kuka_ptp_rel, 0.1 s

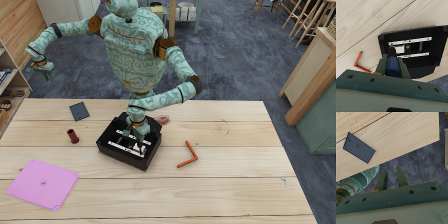R joints 51 72 -40 112 122 -123 56, 417 -400 200, 0 0 -100, 34 -94 0, 24. L joints 98 57 -91 93 124 -108 56, 517 336 232, 2 -1 -100, -26 -97 0, 27. Torso joints 320. Base. Camera 966 694 1083, -59 -28 -76, -47 88 4

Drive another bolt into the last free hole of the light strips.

R: PTP_REL {A1 -0.06, A2 0.06, A3 0.04, A4 0.04, A5 -0.02, A6 0.07, A7 -0.05}
L: PTP_REL {A1 0.01, A2 -0.16, A3 0.01, A4 -0.11, A5 0.00, A6 -0.02, A7 0.05}
L: GRIP(0.4)
